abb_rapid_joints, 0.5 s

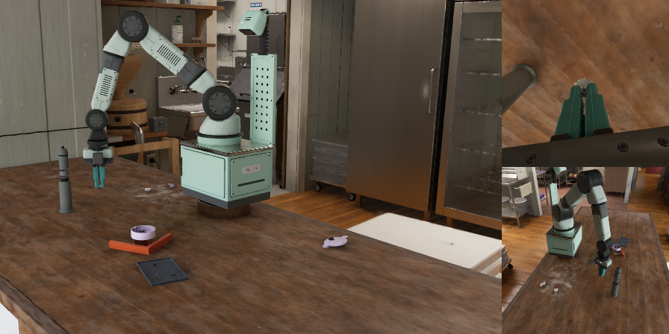R joints 39 43 3 120 -8 17 -88, 329 -273 98, 0 -1 -100, -86 52 0, 8. Camera 1214 1442 597, -66 -71 -23, -74 68 1
MoveAbsJ [38.6,43.4,2.8,119.7,-7.6,17.1,-88.2], vmax, fine, tool0;
g_MoveTo 8.4;

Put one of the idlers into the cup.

MoveAbsJ [21.3,42.2,1.6,118.9,-4.2,19.0,-75.1], vmax, fine, tool0;
g_MoveTo 0.0;
